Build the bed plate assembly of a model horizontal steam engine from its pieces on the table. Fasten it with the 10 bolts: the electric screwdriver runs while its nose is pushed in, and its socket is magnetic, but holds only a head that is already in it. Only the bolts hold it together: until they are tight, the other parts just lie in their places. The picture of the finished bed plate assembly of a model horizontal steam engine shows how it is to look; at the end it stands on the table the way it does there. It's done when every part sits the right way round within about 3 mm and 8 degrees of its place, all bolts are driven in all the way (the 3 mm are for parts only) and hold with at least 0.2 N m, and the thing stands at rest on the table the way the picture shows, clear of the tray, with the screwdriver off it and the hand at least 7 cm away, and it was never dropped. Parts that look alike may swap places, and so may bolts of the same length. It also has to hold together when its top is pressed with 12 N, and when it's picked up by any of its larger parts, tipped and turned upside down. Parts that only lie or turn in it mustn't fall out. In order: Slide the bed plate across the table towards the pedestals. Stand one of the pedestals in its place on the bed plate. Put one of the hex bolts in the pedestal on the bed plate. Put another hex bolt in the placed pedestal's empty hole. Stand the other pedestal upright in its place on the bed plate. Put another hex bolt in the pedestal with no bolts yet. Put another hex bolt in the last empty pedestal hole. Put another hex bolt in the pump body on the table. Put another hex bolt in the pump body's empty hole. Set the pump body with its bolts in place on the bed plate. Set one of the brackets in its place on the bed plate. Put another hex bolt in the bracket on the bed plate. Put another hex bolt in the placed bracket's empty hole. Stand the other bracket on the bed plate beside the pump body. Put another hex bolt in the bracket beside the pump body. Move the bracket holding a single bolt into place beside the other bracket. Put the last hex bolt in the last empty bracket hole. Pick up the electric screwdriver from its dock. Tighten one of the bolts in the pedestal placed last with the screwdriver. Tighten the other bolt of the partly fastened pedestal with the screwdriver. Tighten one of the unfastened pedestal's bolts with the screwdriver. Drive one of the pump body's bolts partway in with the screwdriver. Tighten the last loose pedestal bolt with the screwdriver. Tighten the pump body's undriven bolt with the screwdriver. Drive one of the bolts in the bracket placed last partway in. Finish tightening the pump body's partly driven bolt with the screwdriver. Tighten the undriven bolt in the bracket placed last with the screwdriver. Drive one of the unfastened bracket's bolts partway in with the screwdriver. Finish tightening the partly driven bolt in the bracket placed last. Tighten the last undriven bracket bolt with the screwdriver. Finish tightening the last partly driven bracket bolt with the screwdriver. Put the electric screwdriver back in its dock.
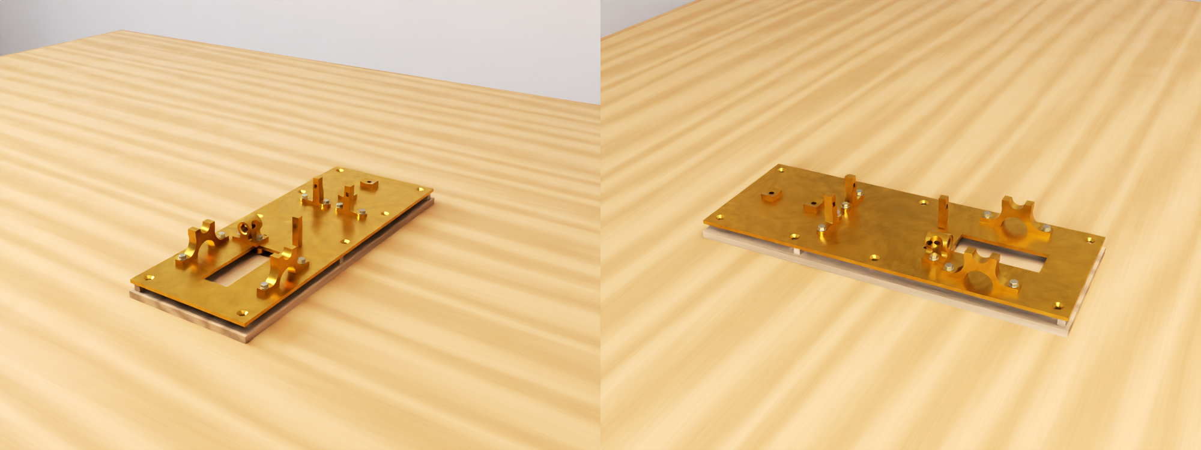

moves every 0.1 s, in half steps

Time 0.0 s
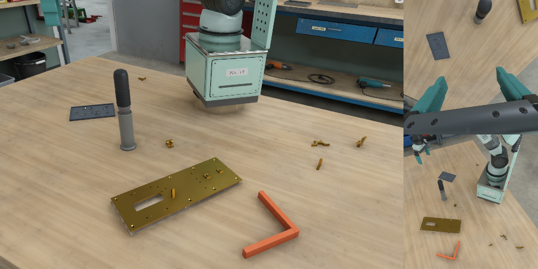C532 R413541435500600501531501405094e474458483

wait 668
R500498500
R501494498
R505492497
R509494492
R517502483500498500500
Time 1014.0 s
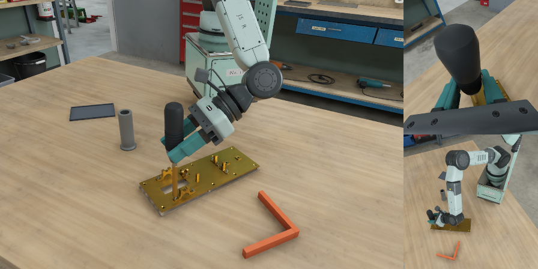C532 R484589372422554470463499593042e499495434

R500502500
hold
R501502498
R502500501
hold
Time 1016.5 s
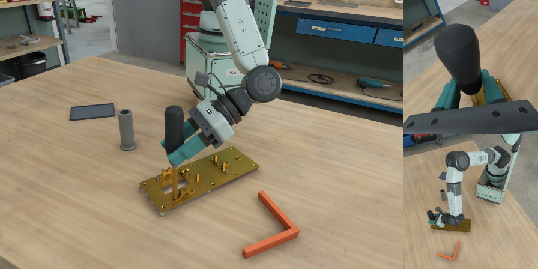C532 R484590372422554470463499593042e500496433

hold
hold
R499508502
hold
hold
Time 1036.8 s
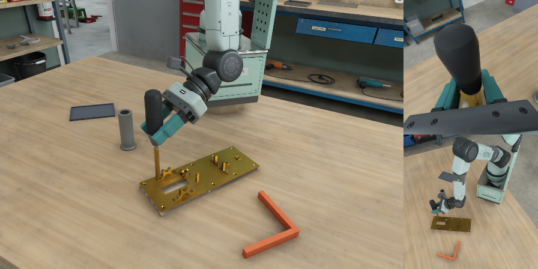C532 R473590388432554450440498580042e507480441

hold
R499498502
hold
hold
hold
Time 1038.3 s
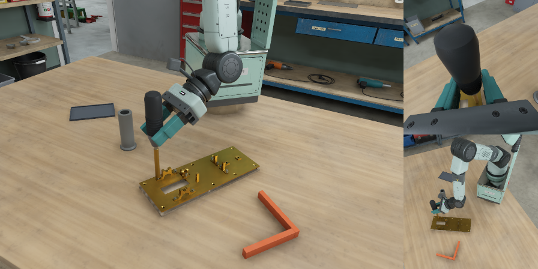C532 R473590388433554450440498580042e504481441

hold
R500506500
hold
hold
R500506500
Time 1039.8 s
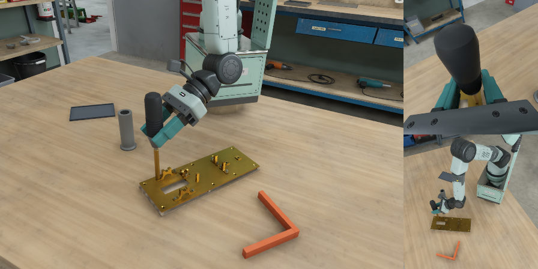C532 R473591388432554450440498580042e504481440

hold
hold
hold
hold
R499508502
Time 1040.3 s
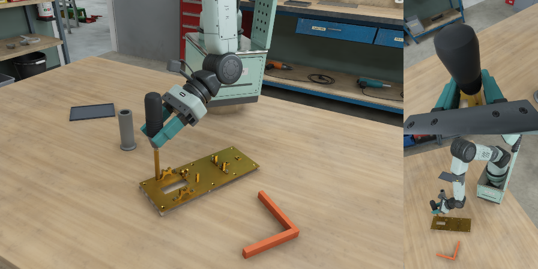C532 R473591388432554450440498580042e504481440

hold
hold
hold
hold
hold
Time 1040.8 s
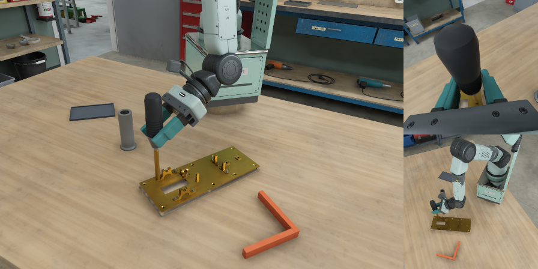C532 R473591388433554450440498580042e504482440

hold
hold
hold
R500508500
hold
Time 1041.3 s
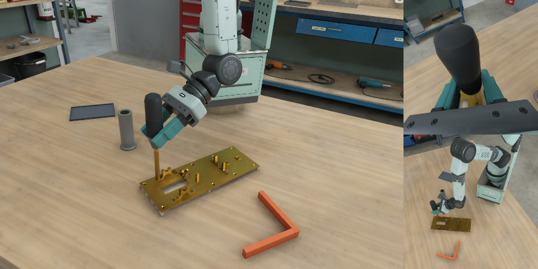C532 R473592388432554450440498580042e504482440

hold
hold
R499506502
hold
hold
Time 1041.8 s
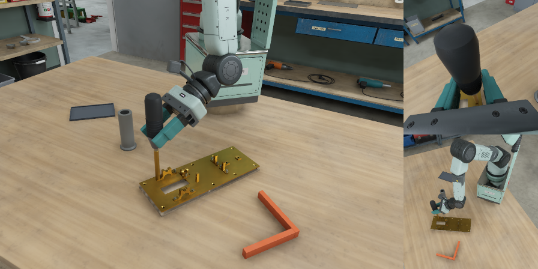C532 R473592388433554450440498580042e504482440

hold
R499508502
hold
hold
hold
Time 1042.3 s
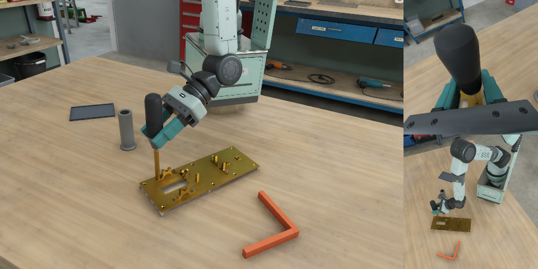C532 R473592388433554450440498580042e504482440

Re484508497
hold
hold
hold
hold
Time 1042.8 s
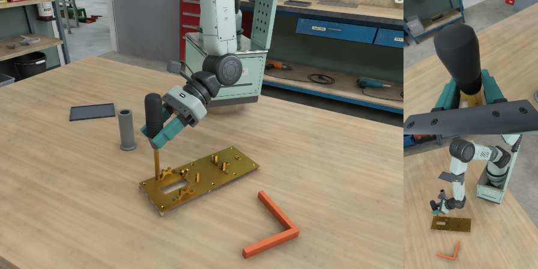C532 R473592388432554450440498580042e502482440

hold
hold
hold
hold
hold
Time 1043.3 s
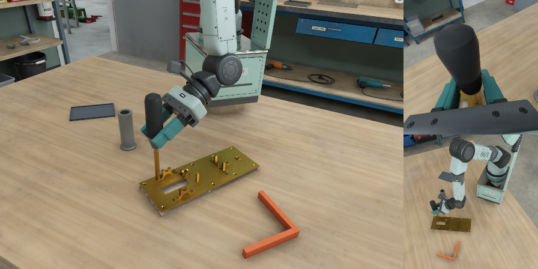C532 R473592388432554450440498580042e502482440

hold
hold
hold
hold
hold
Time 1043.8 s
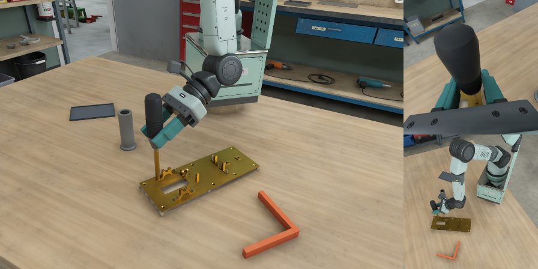C532 R473592388432554450440498580042e502482440

hold
hold
hold
hold
hold
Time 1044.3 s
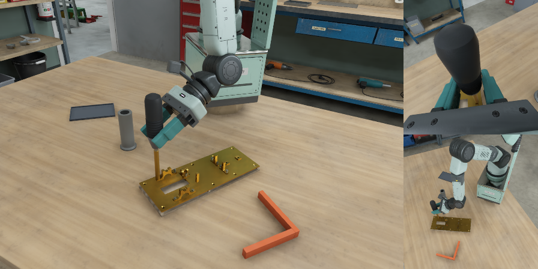C532 R473592388432554450440498580042e502482440

hold
hold
hold
hold
hold
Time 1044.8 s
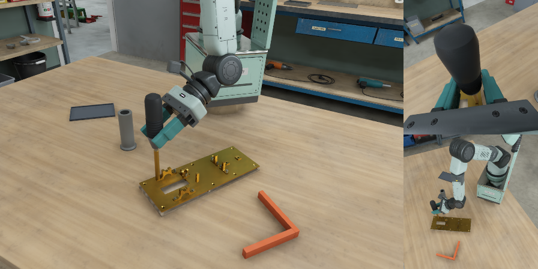C532 R473592388432554450440498580042e502482440

hold
hold
hold
hold
hold
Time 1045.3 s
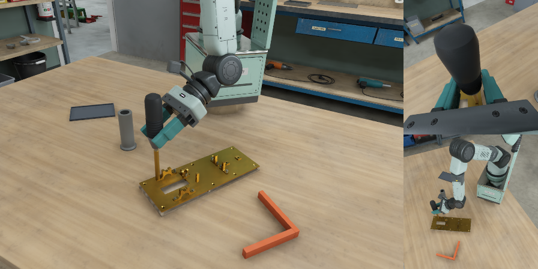C532 R473592388432554450440498580042e502482440

hold
hold
hold
hold
hold
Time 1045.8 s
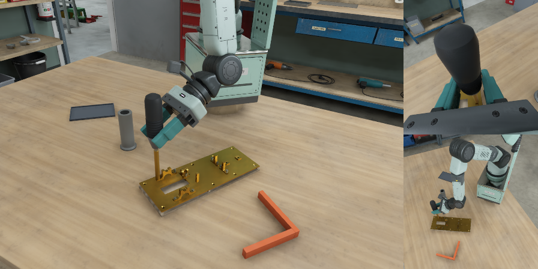C532 R473592388432554450440498580042e502482440

hold
hold
hold
hold
hold
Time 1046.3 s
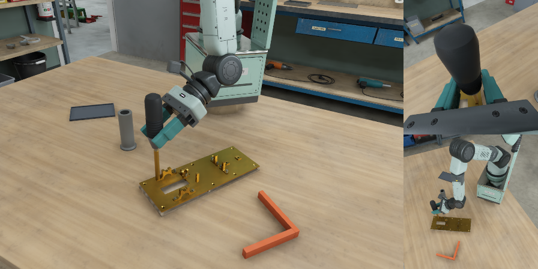C532 R473592388432554450440498580042e502482440

hold
hold
hold
hold
hold
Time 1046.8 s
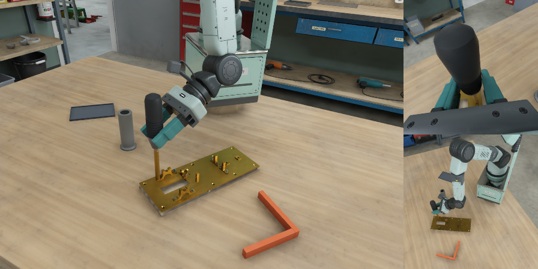C532 R473592388432554450440498580042e502482440

hold
R500506500
R500500500
R500490500
R502478501
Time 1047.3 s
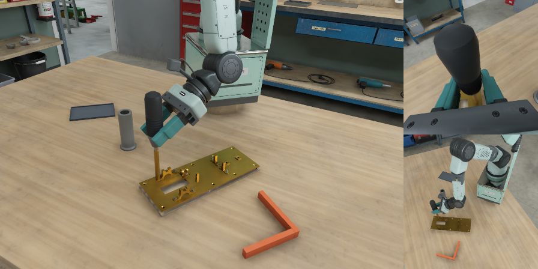C532 R473591388432554450440498580042e502481441

R506464502500498500500
R518454507500492500500
R531454510500484500500
R542458515499478502500
R550466518499476502500
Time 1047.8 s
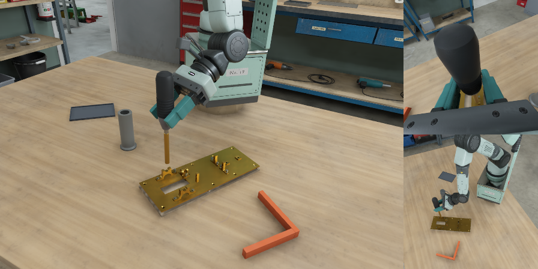C532 R480580391439554442430498571042e504472448

R550486518500476500500
R542502515500480500500
R529516509499486502500
R516522506500492500500
R507522504
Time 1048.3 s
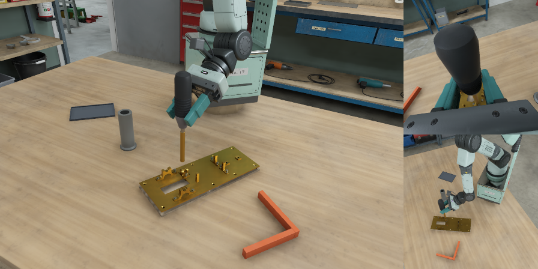C532 R489582394448554434421498561042e506471448

R502520501
R501514498
R500512500
R500508500
R500504500
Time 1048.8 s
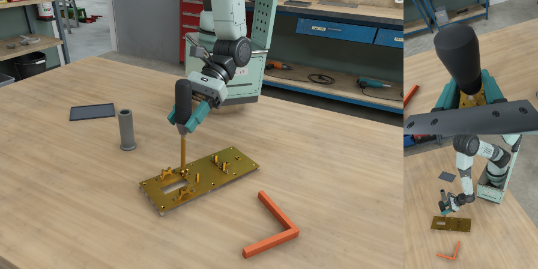C532 R489586393448554434421498561042e505475445

hold
R500500500
hold
hold
Re482504500
hold
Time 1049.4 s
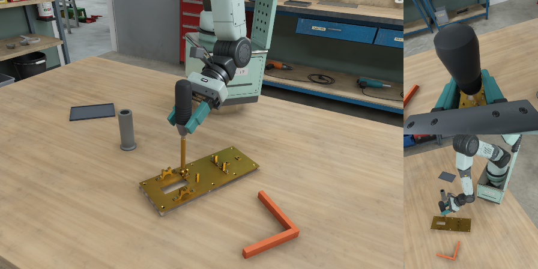C532 R489586393448554434421498561042e504475445

hold
hold
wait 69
R499498504
R498498506
R496498507
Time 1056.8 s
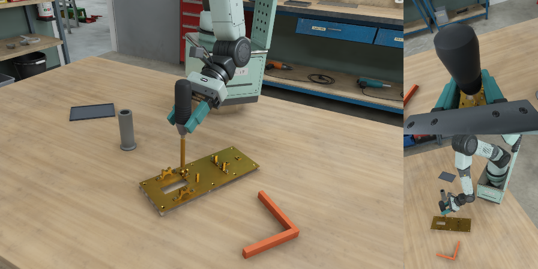C532 R488586394448554434421498561042e503475445

R498500509
R498504506
R497508503
R499508502
R500508500
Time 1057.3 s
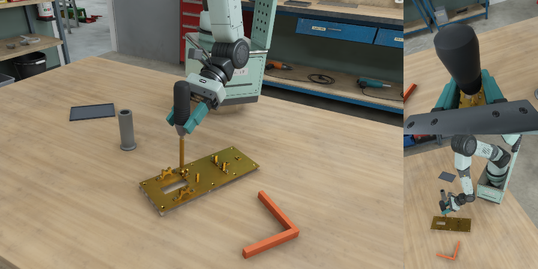C532 R488588395448554434421498561042e502477444

R500506500
R500504500
R502502501
hold
hold
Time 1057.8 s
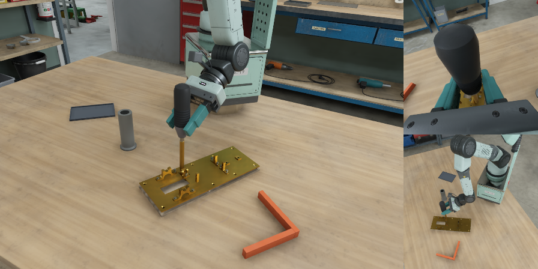C532 R488589395448554434421498561042e502478443

hold
R500500500
hold
R501502498
hold
R501502498
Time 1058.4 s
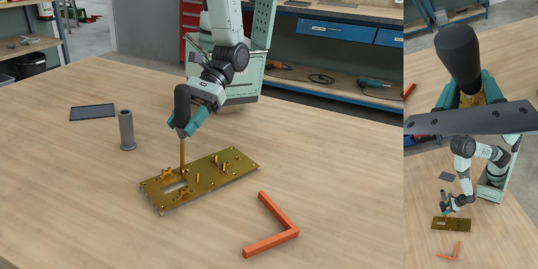C532 R488589395448554434421499561042e502478443

R500502497500500500500
R500502497
hold
hold
R499500502
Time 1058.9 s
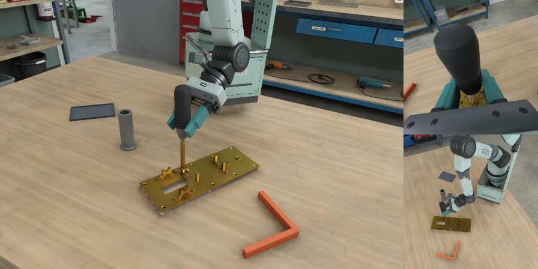C532 R488590395448554434421499561042e502478443

R497500503
hold
hold
hold
Re486506498
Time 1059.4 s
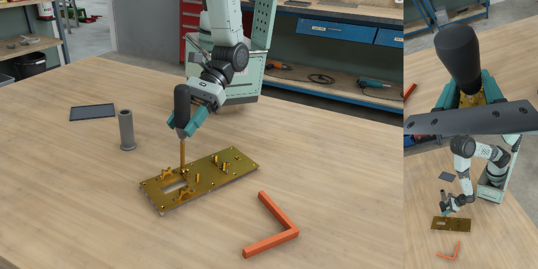C532 R488589395448554433421499561042e502479443

hold
hold
hold
hold
R499496502
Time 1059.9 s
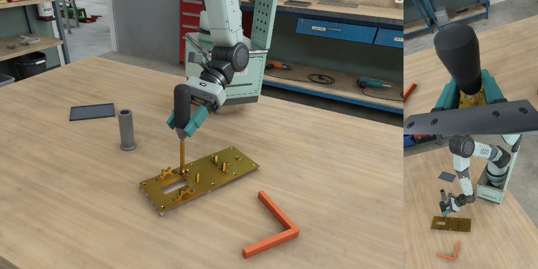C532 R488589395448554433421499561042e500479443

R499492502
R498488499
R500486500
R500486500
R501488496
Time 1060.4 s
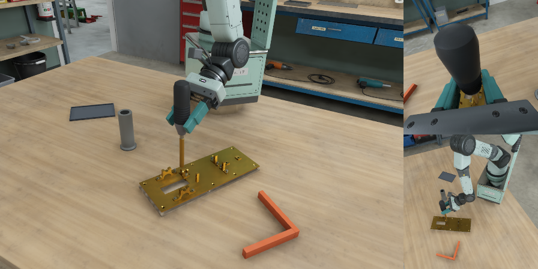C532 R488587395448554434421498561042e500477444

R501490493
R504494493
R504496493
R502498494
R501498496
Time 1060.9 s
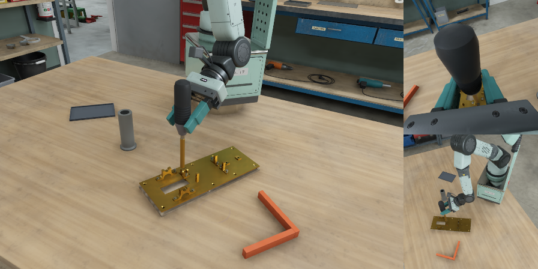C532 R488586393448554434421498561042e500476445

hold
hold
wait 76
R500498500500502500500
R500498500500506500500
R499498502500512500500
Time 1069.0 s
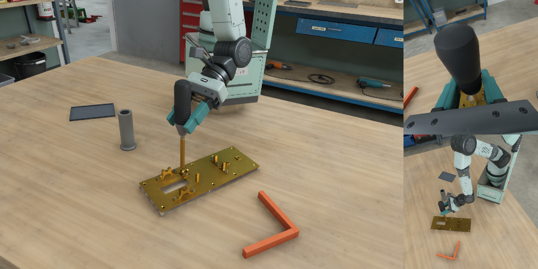C532 R488586393446554435423499563042e501476445

R499498502499518502500
R497500503499522502500
R499500504500526500500
R499500504500524500500
R500498503500518500500
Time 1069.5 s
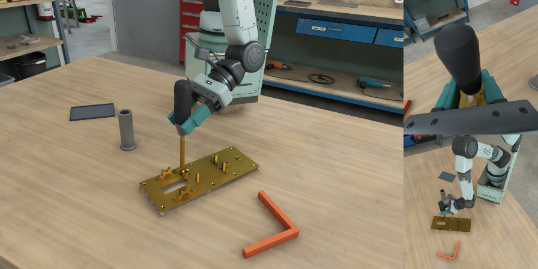C532 R488586394434554448437499578042e505478443

R499498502500512500500
hold
hold
hold
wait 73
R499498504
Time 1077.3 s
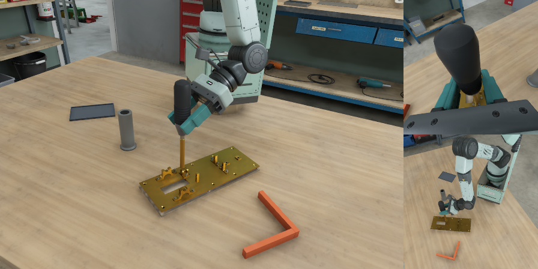C532 R487586394432554450440499580042e506478442

R498498509
R498498512
R497498513
R498500512
R499504504
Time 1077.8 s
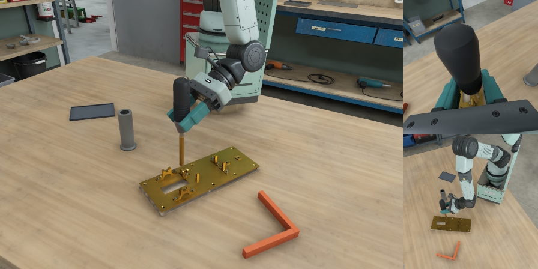C532 R487586397432554450440499580042e505478443

R500506500
R500506500
R502506501
R500508500
R500506500
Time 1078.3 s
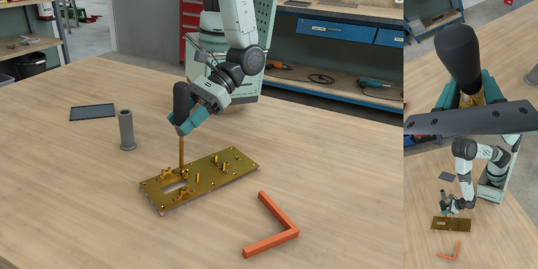C532 R487589397432554450440499580042e505480441

R500502500
R500502500
R500504500
R502504501
hold
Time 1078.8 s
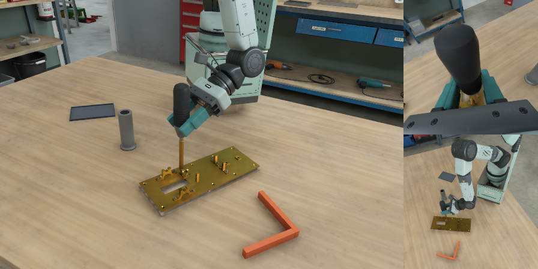C532 R487589397432553450440499580042e505481441

R500502500
R498502499
R497502497
hold
hold
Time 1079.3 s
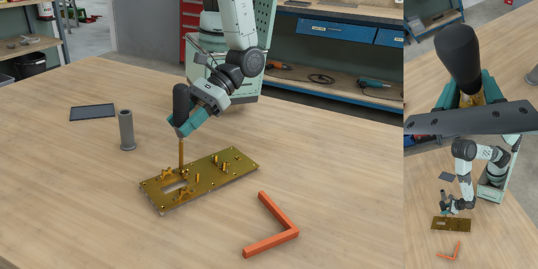C532 R487589397432554450440499580042e505480441

R498502499
hold
hold
R499500502
R499496502
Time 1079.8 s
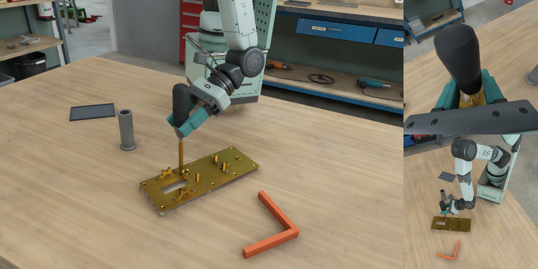C532 R487589397432554450440499580042e505480441

R500492500
R498490499
R500488500
R500488500
R501488498
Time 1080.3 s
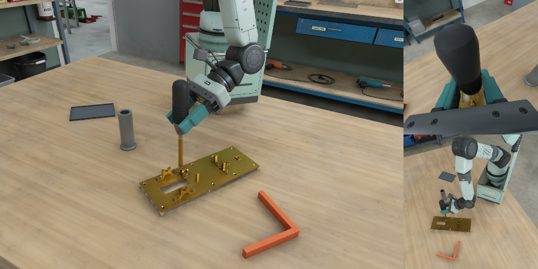C532 R486587397432554450440499580042e505479442

R502490494
R504494493
R503496490
R503498490
R504498493
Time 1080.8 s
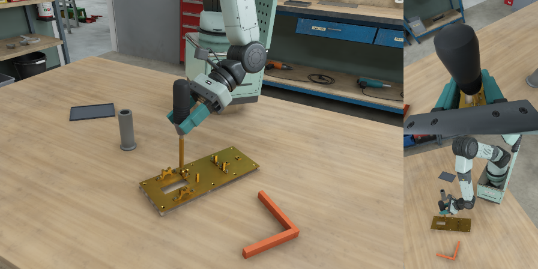C532 R487586394432554450440499580042e506478442

R503498497
R501498498
hold
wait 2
Re524494502
hold
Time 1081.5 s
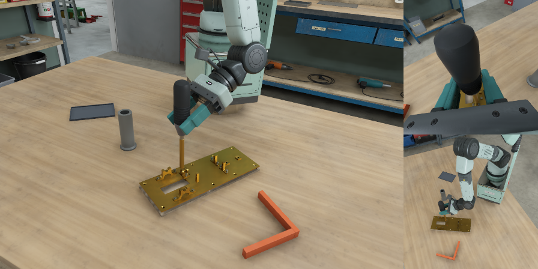C532 R487586394432554450440499580042e507478442

hold
hold
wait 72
R500498503
R499498507
R499498510
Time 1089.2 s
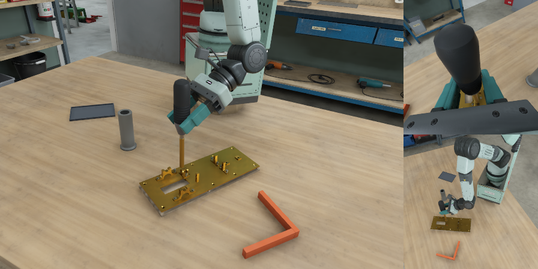C532 R487586395432554450440499580042e509477442

R501500511
R501504508
R500508503
R499510502
R500510500
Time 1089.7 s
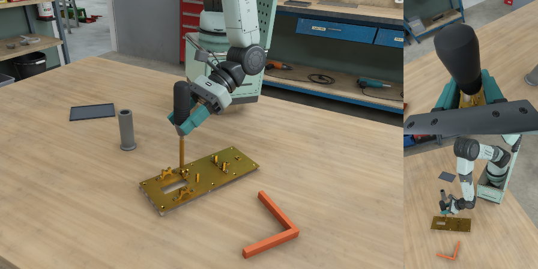C532 R487588396432554450440499580042e509478442

R500506500
R500504500
R503502500
hold
hold
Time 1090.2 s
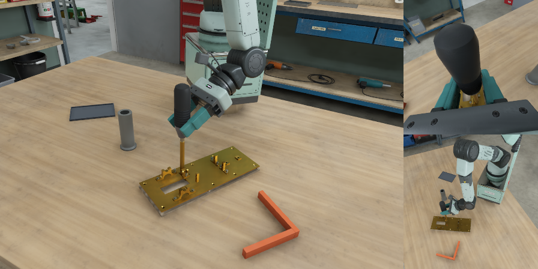C532 R487589396432554450440499580042e509480441

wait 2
R500500500
R500502500
hold
R500502500
R500502497
hold
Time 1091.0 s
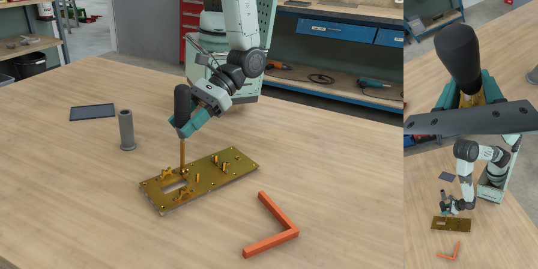C532 R487590396432554450440499580042e509480441

R500500497
R498500499
R499500502
hold
hold
